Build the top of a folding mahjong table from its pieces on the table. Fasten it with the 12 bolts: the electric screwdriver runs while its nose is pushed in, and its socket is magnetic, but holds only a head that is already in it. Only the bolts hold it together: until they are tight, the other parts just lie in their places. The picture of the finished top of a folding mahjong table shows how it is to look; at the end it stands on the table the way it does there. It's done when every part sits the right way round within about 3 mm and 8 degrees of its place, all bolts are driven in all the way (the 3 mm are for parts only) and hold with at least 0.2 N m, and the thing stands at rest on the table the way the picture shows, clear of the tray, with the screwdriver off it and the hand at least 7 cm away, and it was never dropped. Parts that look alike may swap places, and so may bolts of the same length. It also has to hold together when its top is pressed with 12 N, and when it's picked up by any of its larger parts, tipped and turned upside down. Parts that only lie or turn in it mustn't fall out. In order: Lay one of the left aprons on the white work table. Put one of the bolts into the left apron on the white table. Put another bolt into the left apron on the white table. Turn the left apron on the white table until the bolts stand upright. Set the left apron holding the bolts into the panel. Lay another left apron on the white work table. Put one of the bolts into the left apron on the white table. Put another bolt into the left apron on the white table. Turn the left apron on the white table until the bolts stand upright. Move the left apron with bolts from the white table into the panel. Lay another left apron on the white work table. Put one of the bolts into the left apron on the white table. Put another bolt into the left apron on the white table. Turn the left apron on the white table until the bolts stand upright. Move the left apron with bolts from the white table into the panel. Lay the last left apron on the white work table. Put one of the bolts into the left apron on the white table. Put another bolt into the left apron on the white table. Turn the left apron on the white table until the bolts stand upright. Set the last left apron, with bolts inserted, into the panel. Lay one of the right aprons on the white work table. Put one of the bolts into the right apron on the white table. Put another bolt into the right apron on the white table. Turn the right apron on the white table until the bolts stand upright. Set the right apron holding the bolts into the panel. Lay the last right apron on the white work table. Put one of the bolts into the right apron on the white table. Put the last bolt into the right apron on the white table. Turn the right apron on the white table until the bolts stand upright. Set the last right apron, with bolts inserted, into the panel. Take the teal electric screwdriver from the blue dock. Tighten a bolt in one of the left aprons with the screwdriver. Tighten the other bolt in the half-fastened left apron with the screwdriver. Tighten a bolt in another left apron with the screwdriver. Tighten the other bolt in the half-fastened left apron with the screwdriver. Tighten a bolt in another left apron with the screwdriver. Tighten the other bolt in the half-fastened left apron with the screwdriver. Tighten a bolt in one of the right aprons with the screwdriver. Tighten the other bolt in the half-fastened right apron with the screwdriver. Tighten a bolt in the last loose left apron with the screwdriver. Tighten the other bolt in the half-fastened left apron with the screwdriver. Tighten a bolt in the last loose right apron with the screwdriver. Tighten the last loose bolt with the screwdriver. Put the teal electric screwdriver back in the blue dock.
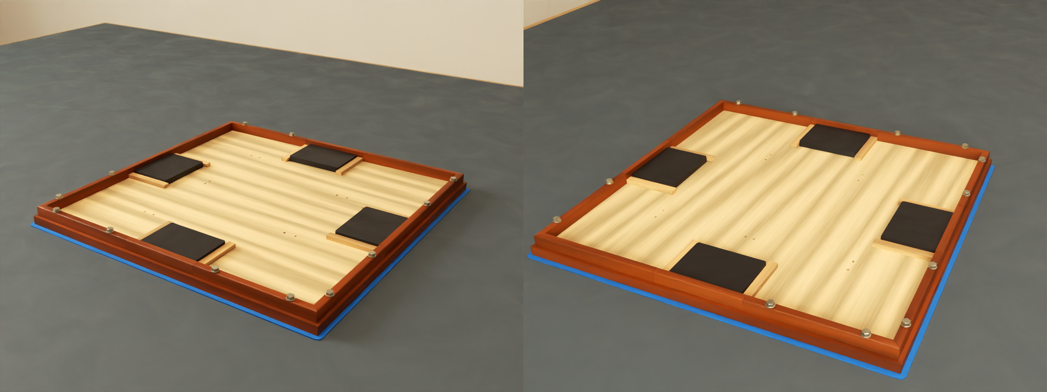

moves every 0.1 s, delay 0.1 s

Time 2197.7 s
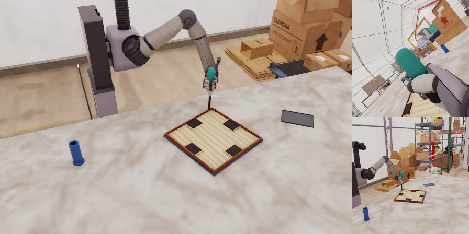C537 R549678548552488416415492448000t531550588i516528564m504526563r493523559e514622603

hold
Rr499512483
hold
Rm500514484
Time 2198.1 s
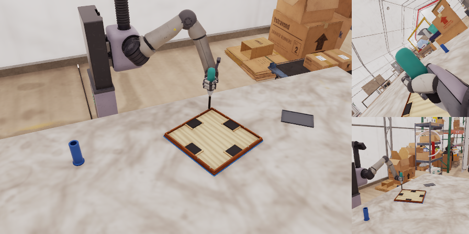C537 R549678548552488416415492448000t531550588i516528564m504526563r493523559e514622603

hold
hold
R499503501
hold
